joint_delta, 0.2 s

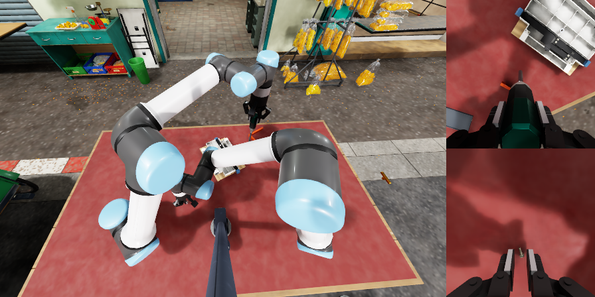R joints 68 27 104 131 87 21, 141 175 39, -6 0 -100, -73 69 4, 14. L joints 47 33 52 83 90 17, 445 -196 318, -2 0 -100, 50 87 -1, 33. Camera -89 -5 852, 56 -4 -83, -6 -100 0

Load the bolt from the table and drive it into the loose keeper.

R507501500502516418503 L500500499499500500467
